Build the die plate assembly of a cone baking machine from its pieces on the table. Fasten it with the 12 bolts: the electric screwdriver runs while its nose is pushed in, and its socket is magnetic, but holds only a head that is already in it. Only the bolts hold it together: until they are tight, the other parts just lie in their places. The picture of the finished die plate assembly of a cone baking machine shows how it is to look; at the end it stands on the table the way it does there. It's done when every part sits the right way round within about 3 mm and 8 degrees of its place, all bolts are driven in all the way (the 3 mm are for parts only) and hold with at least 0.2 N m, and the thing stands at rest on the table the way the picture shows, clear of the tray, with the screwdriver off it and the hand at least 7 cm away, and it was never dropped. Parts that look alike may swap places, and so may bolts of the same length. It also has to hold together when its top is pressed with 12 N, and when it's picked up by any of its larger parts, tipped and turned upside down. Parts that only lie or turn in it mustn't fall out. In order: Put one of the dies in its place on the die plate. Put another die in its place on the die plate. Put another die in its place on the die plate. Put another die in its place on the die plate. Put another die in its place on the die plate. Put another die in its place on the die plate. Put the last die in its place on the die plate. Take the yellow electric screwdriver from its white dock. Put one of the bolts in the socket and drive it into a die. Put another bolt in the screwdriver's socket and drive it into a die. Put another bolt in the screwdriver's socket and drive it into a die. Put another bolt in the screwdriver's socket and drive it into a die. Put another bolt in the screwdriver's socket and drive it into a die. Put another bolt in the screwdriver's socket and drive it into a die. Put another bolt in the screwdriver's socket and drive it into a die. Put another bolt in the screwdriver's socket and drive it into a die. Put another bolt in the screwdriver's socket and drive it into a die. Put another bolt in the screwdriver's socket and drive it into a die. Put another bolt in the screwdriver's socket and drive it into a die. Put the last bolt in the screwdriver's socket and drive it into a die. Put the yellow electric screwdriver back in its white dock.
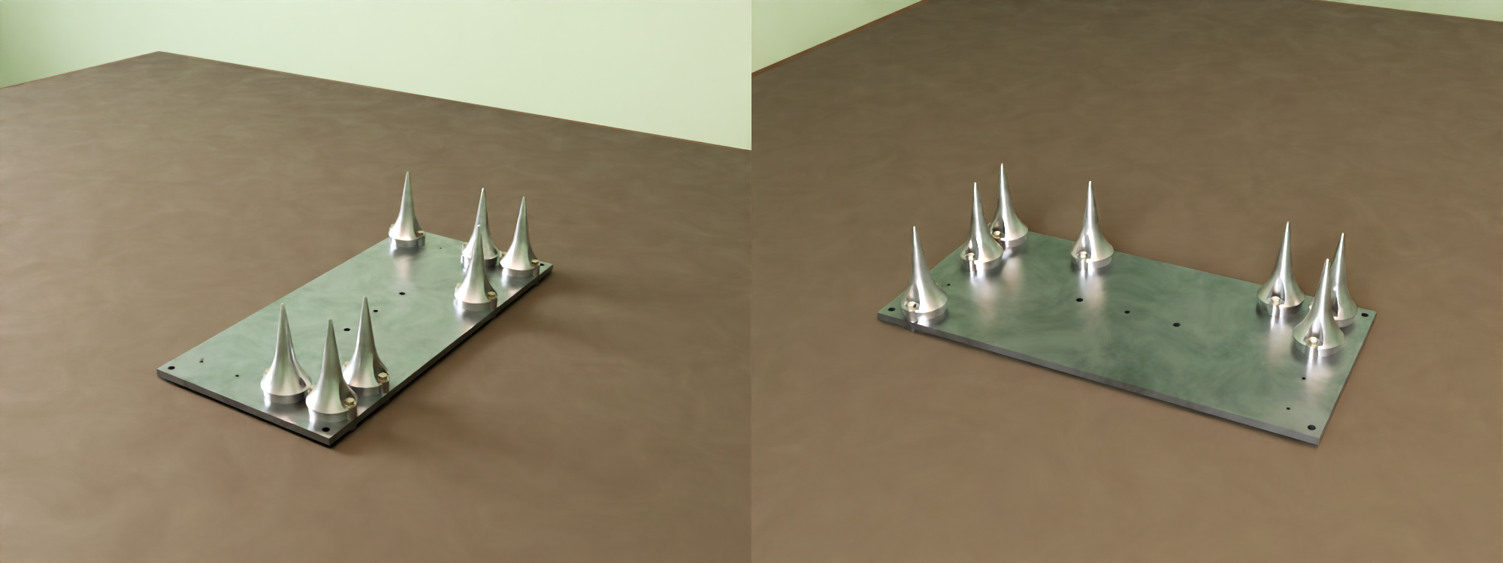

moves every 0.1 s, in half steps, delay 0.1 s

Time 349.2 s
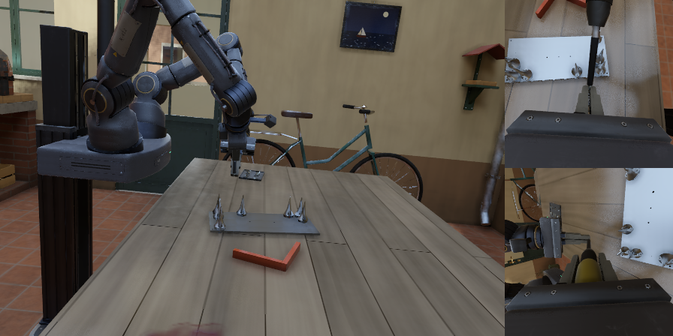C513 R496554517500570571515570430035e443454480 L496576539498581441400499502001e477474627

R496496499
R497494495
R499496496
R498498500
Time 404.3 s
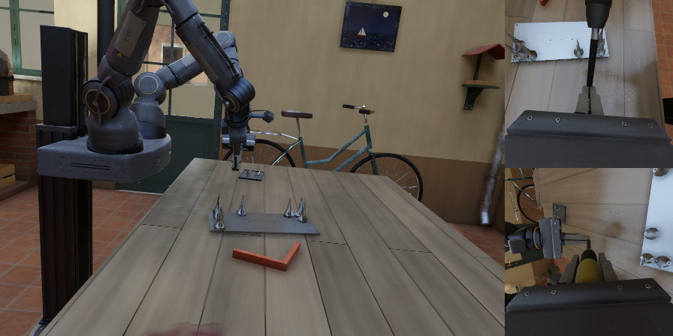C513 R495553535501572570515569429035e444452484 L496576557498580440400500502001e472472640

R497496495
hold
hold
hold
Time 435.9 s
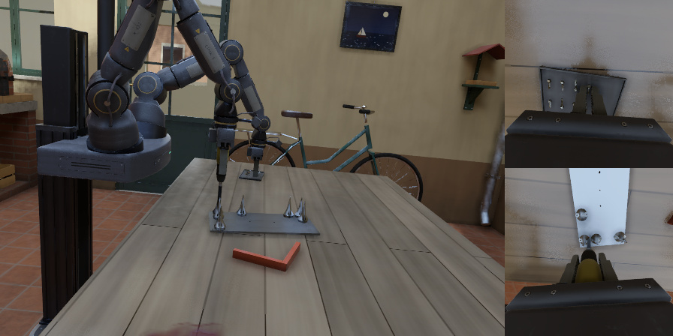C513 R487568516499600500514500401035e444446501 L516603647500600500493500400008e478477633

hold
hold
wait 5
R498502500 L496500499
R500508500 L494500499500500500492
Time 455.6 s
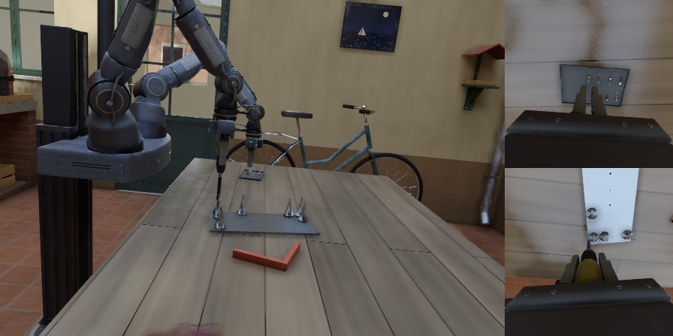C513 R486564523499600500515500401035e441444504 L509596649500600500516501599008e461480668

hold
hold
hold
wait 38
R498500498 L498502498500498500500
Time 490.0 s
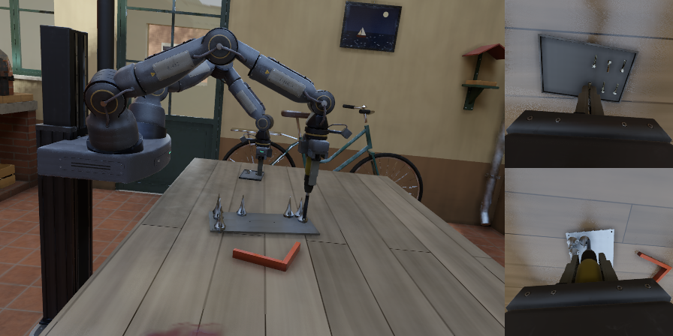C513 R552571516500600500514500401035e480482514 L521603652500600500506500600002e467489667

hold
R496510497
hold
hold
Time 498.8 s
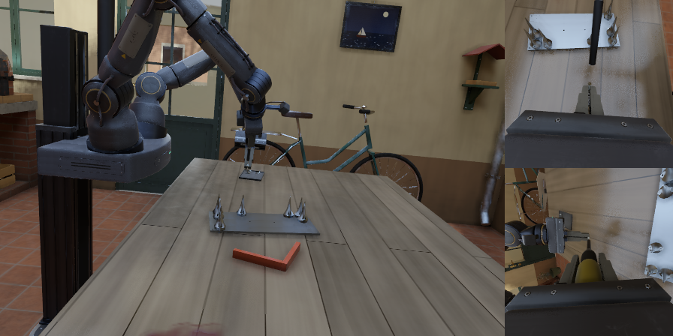C513 R506547539501571570515569430035e447453486 L506576568498579439400499502002e471476649

R501514520
R502520527
R500518522
R498512514
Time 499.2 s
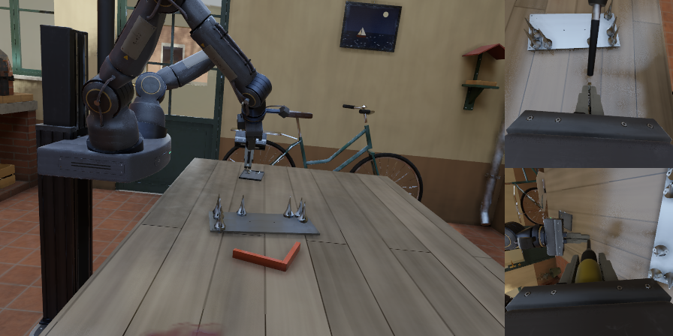C513 R506550544501571570515570430035e451455487 L506576568498579439400499502002e471476649

R498508510 L498496500
R499506508
R498506510
R498506512
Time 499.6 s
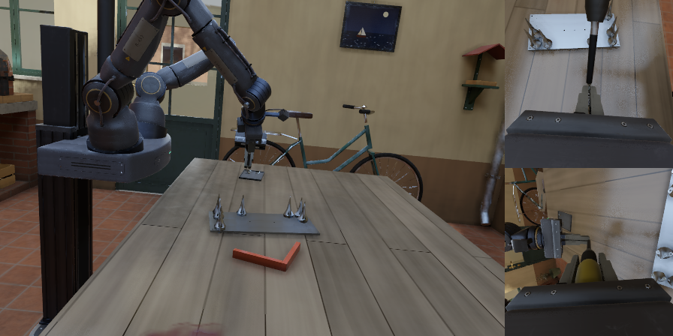C513 R507552545501571570515569430035e452456487 L506576568498580440400499502002e471475649

R497508516
R495508515
R496504513
R496502512
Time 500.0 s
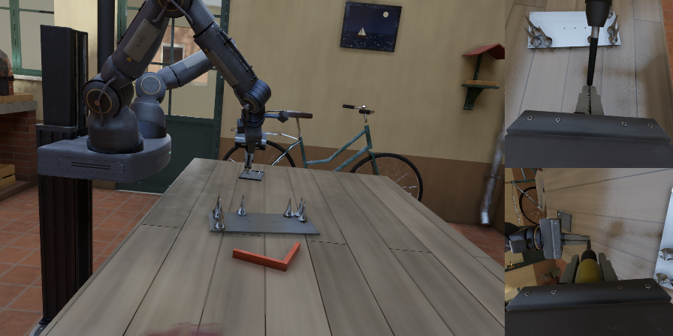C513 R506553547501571570515569429035e453456488 L506576569498580440400499502001e471475649

hold
R495498503
R495496495 L497494493
R495494493502502500500
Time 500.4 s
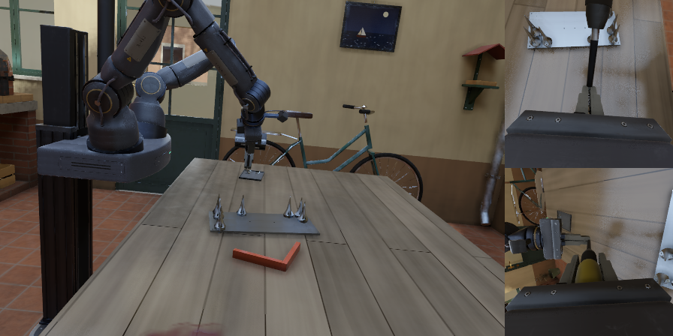C513 R506553547501571570515569429035e452456488 L506576569498580440400499502002e471475649

hold
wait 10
L498500500500500500515
L498500500500500500507
hold
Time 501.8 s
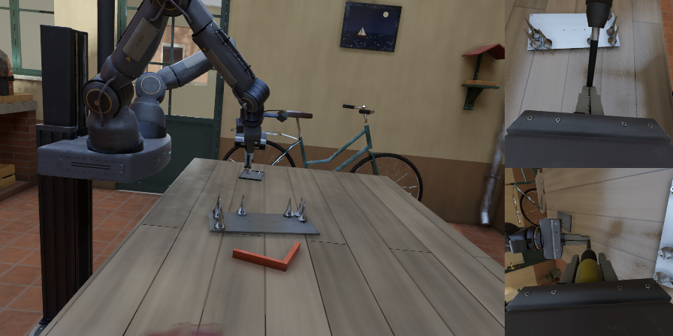C513 R506553547502571570514569429035e452456487 L506576568498580440400499502002e471475649

hold
hold
hold
R497492491 L499490508
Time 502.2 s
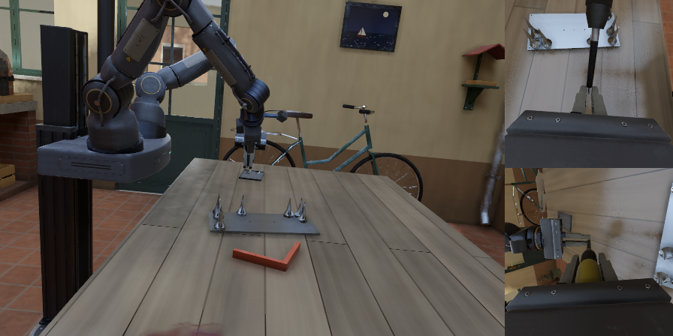C513 R506553547502571570514570429035e452456487 L506576568498580439400499502009e471476649

R496478477498500502500 L500472524
R495464459490500500500 L500462549502494502500
R497460445480500501500 L499464579507486509500e454468531
R498462439467500501500 L497476603514476516500
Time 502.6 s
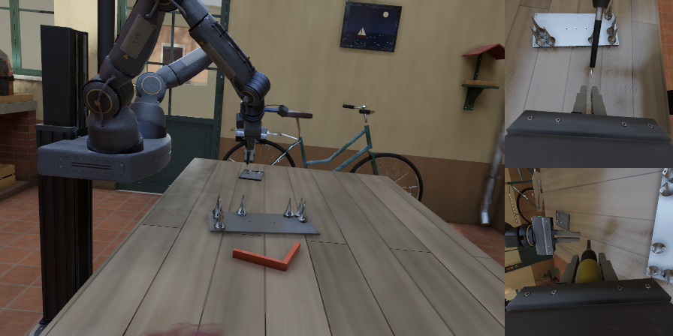C513 R505547539501576565514564425035e446452488 L506570577498581441400496498007e465470653

R500468439457500501500 L497494615518466523500
R497472445451500500500 L495506615522460526500
R497474445445500501500 L499510617526452527500
R498480449445500501500 L500512611526448525500e480474489
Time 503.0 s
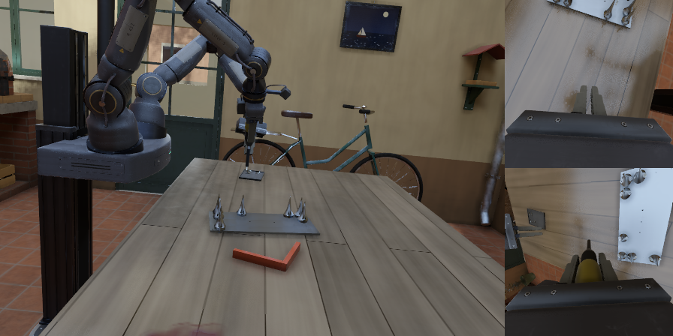C513 R505542527500593537513536408035e439446494 L506570601498588453407482469007e457463654

R499492447447500499500 L499514617528442525500
R497516457455500501500 L497516617531440523500
R494548475465500500500 L498510613531438521500
R496572489478500500500e542512541 L500510611530438517500
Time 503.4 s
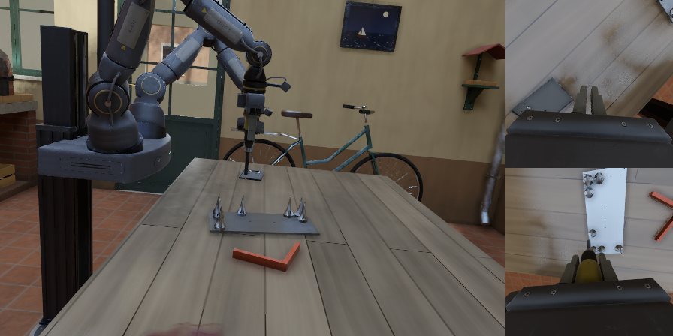C513 R505545519500600505513505401035e440444502 L506573625499596472433478429007e454458650

R497586495 L501512618530438513500e504496487
R498578500496500499500 L500526611527442508500
R498564502 L501546604525446506500
R500538502 L502566575522454504500
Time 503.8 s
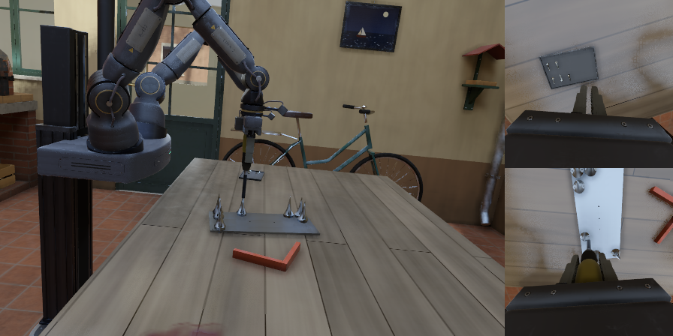C513 R505561519500600500513500401035e449449507 L506578648500600490470490405007e457459648

L499588542518462501500
R498500500 L496588512512474500500e567550464
R498496500 L496572499508486499500
L498546498e538532476
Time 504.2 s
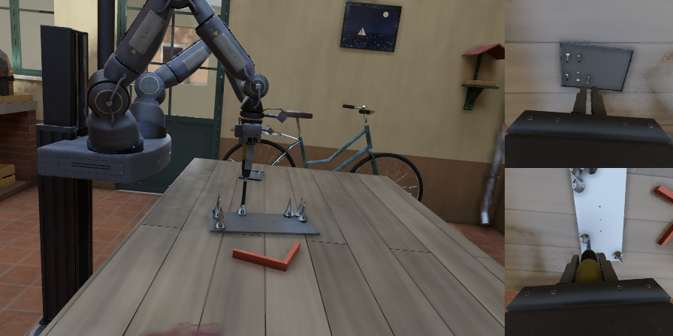C513 R505564519500600500513500401035e451449508 L506595654499600500490500400007e469469643

L498522500
L498504500500500500500
L498498500
hold
hold
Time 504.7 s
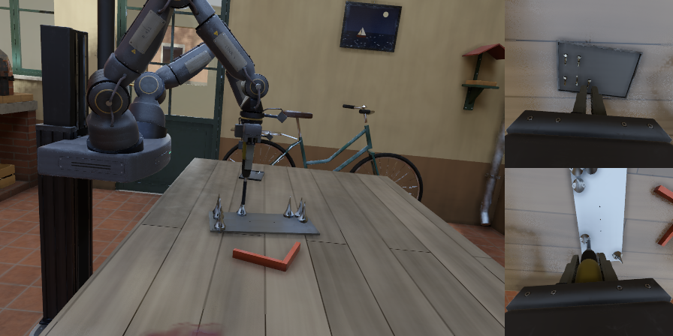C513 R505564519500600500513500401035e451449508 L506598654499600500491500400007e471470642

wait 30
R498502498 L498502500500504500500
R498508498 L498510502500510500500
R500512498 L498514502500510500500
R500510498 L500516502
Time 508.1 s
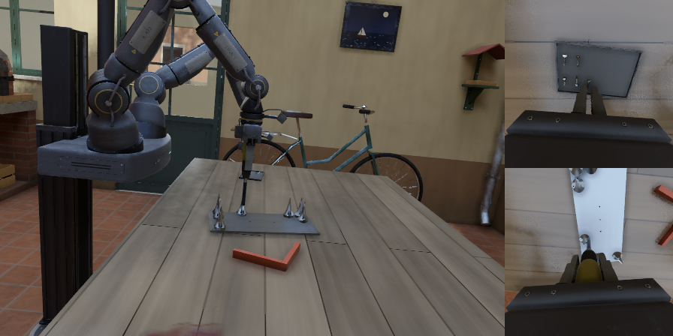C513 R505565519500600500513500401035e452450508 L506600654499600500487500401007e472472643

R500504498 L500512500
R498500500 L498506500
R498500502 L498502500
L496502499
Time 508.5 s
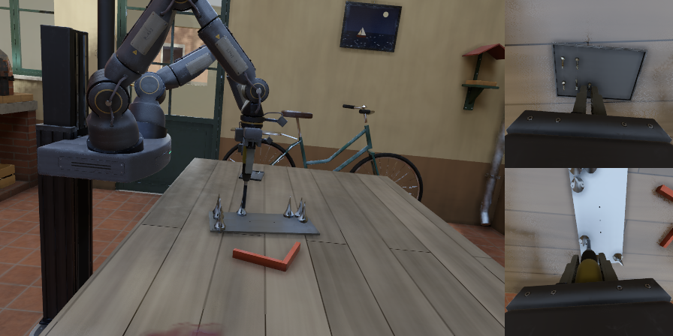C513 R506567518500600500513500401035e453451508 L506602655499600500485500401007e473473643

R498500502 L496502497
R498502500 L496502497
R496502499 L498502500
R496504499 L500504500
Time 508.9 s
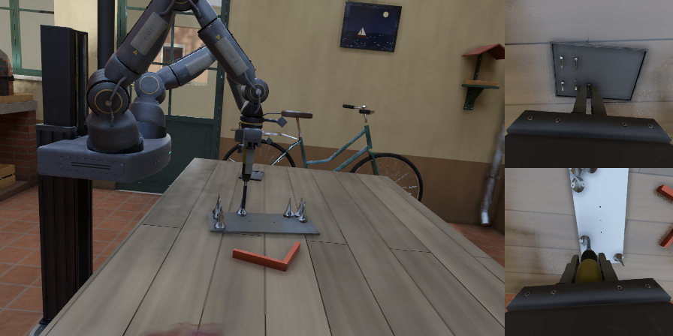C513 R506567519500600499513499401035e453451508 L506603654499600500485500401007e473474643

R498506500 L500502500
L498500500
hold
hold
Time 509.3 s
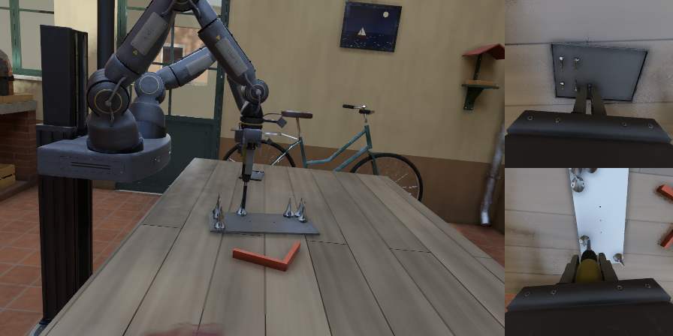C513 R506568519500600499513499401035e453451508 L506603655499600500485500401007e473474643

hold
R496502499
R496496497
R496492497
hold
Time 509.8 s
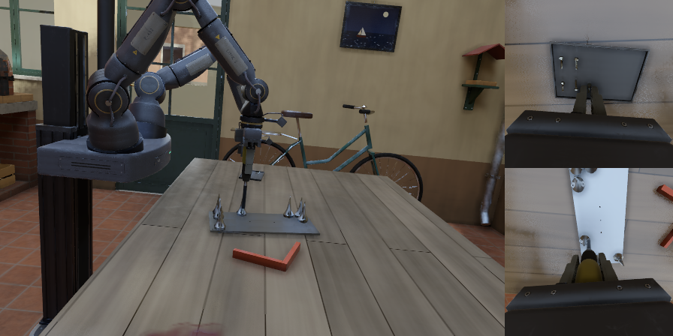C513 R505567518500600500513500401035e453451508 L506603655499600500485500401007e473474643

R498496502
R498498500
hold
R498498500
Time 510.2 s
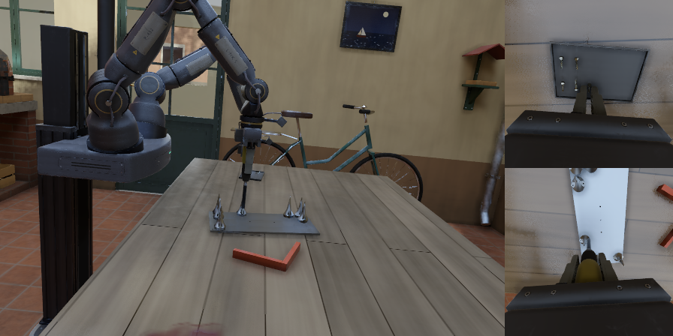C513 R505567519500600500513500401035e453451508 L506603655499600500485500401007e473474643

R498498502
hold
R496500497
hold
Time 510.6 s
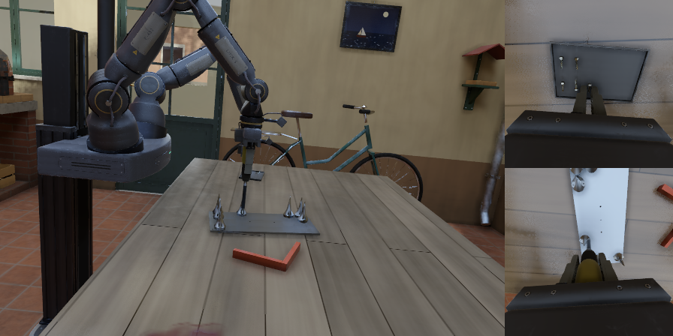C513 R505567519500600500513500401035e453451508 L506603655499600500485500401007e473474643

R498502498
R498502500
R498502500
R498500500
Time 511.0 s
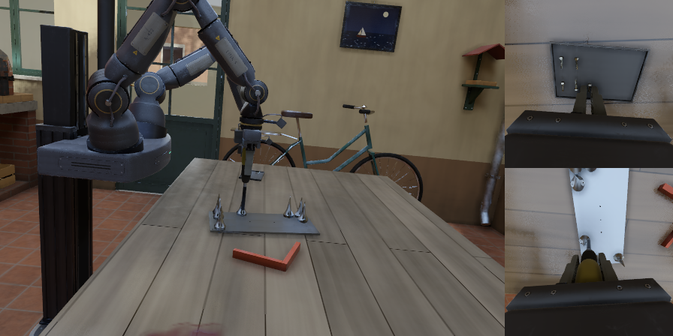C513 R505568519500600500513500401035e454451508 L506603655499600500485500401007e473474643

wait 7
R498498500
R498504500 L498500500
R498512500 L498502500500500500493
R498516498
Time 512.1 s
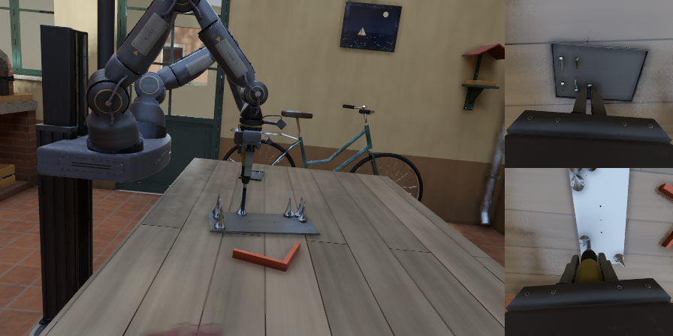C513 R505570519500600500513500401035e455452508 L506603655499600500485500401007e473474643

R498514498
hold
R496508497
hold
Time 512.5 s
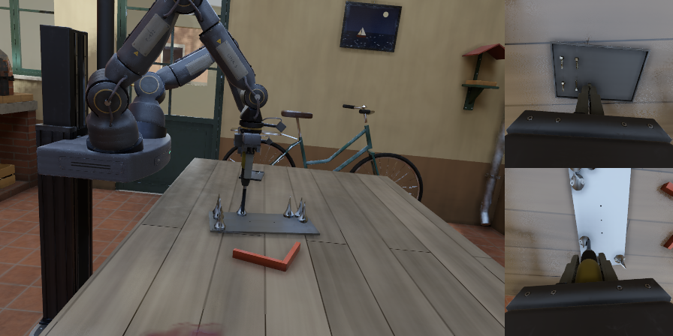C513 R505571519500600500514500401035e455452508 L506603655500600500485500401002e473474643

R498508500
hold
R498508500
hold
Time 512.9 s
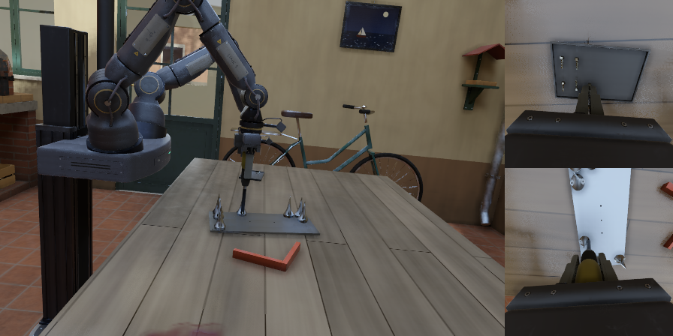C513 R505571519500600500513500401035e456452509 L506603655500600500485500401002e473474643

hold
hold
R496508499
hold
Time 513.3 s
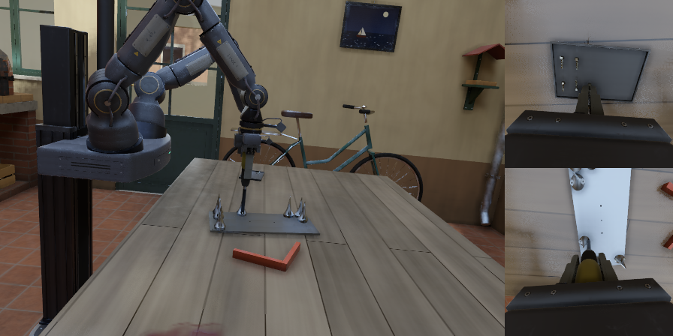C513 R505571519500600500513500401035e456453509 L506603655500600500485500401002e473474643

L498496498
R498508500 L499478496
R498508498 L500456488498504500500
L498442461494516499500
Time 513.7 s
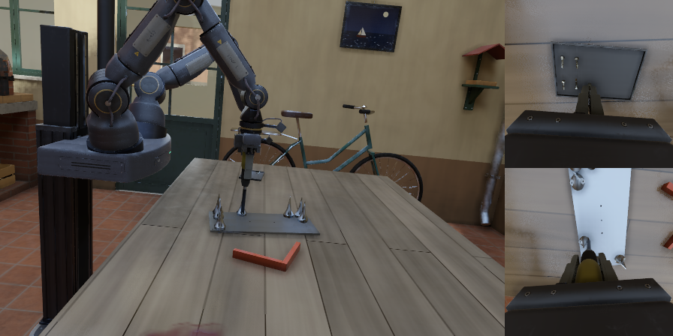C513 R505571519500600499513499401035e456453509 L506599654499600499485499401002e471471642

R496508499 L497440433488528498500
R496508499 L497450408482540497500
L501462397476550496500
R498510498 L501472393473556493500
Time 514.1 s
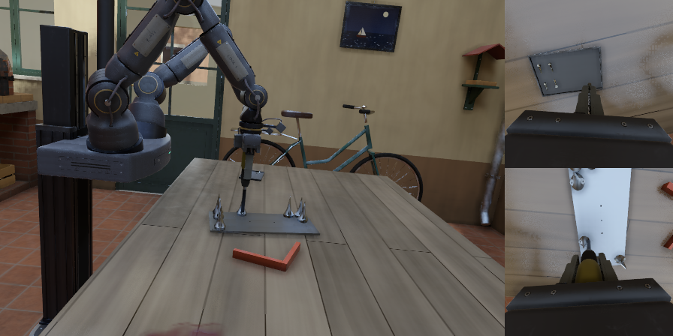C513 R505571519500600500513500401035e456453509 L506589637500599488458489410002e465464642

L500474389471562489500e486504536
L496474386468566485500
R496510497 L496476388467566480500
L498476390467564476500
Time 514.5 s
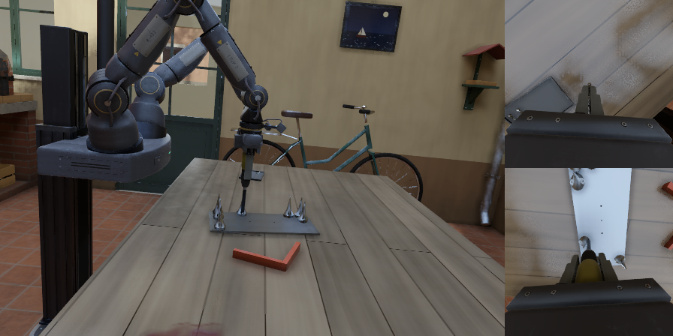C513 R505571519500600500513500401035e456453509 L506584613499594467421479442002e463465649

L498476390468562474500
L498474386468556472500
R498510500 L498472386470550473500
L497474394476542474500
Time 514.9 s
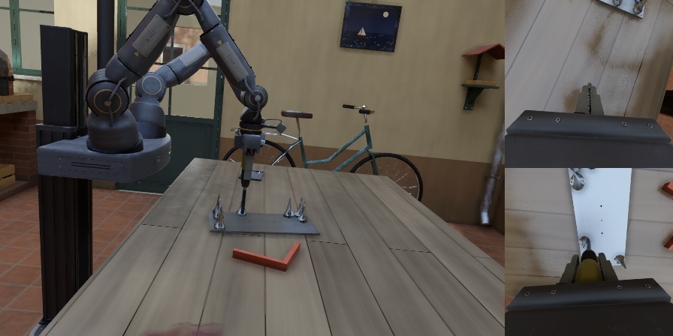C513 R505572519500600500513500401035e456453509 L506579590499585447402488483002e465471654

L497480410481532479500e520530503
R496510497 L496486428486522486500
L496490453493512491500
L498492473497506495500
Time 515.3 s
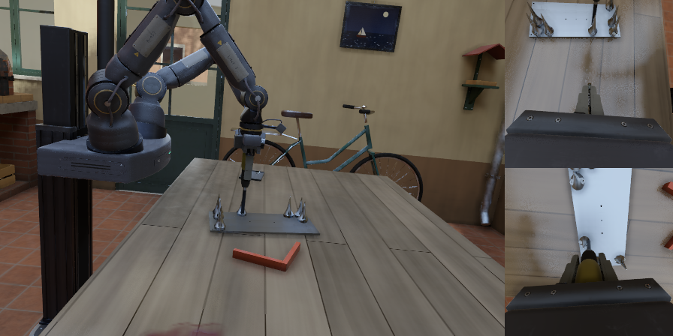C513 R505572519500600500514500401035e456453509 L505576575498580440400499501002e468475653

R498510500
L498500500
hold
hold
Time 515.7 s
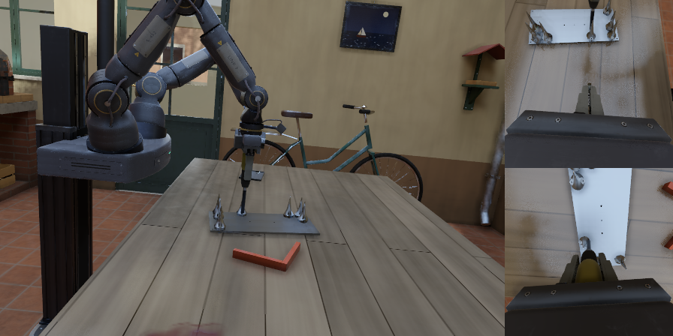C513 R505572519499600499513500401035e456453509 L505576574498579439400499502002e469476653

hold
hold
hold
hold
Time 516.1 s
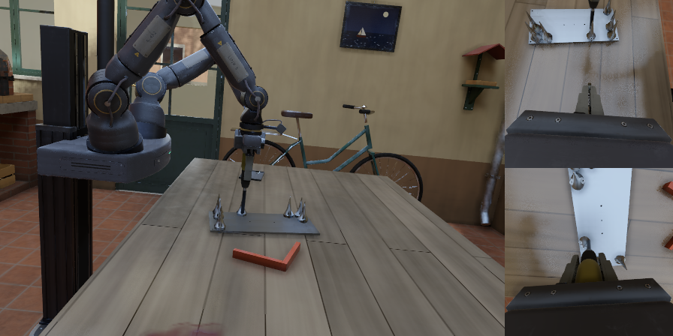C513 R505572519500600500513500401035e456453509 L505576574498579439400499502002e469476653

hold
hold
hold
hold
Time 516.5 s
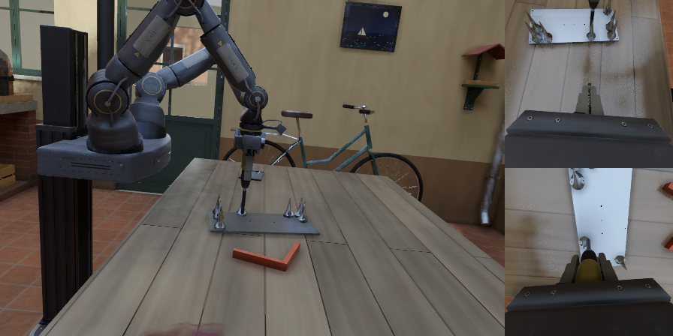C513 R505572519500600500515500401035e456453509 L505576574498579439400499502002e469476653

hold
hold
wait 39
R496502499
R496482499
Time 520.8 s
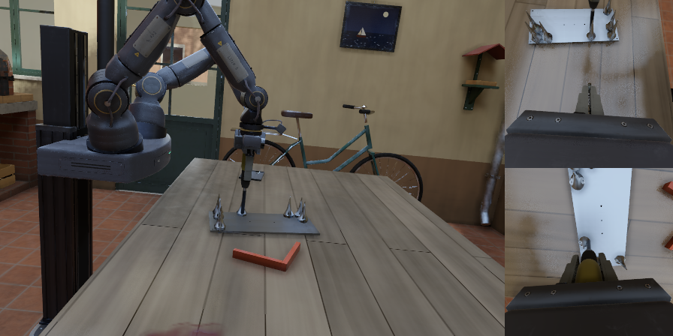C513 R505572519500600500513500401035e456453509 L505576574498579439400499502002e469476653

R496458499502498500500
R497428495
R497406493506500499500
R499398494516500499500
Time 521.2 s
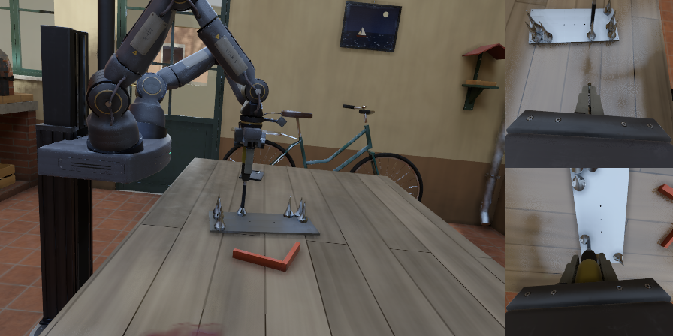C513 R505562518500600501514501401035e448448505 L505576574498579439400499502002e469475653

R500406500529500499500
R501426516540500501500
R500450535547500500500
R498474546551500500500
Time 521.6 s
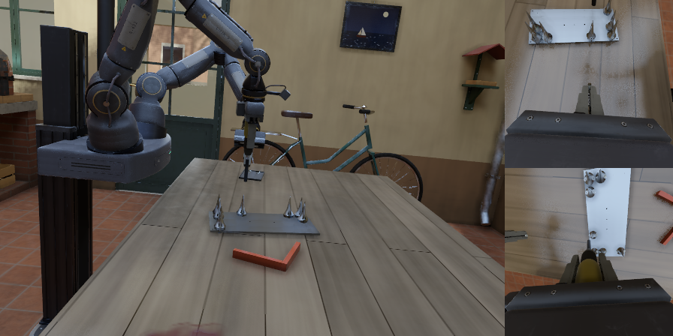C513 R505545520500597523514523404035e439445495 L505576574498579439400499502002e469475653

R499488553551500498500
R499494557551500498500
R500496563547500498500
R499502567538500500500
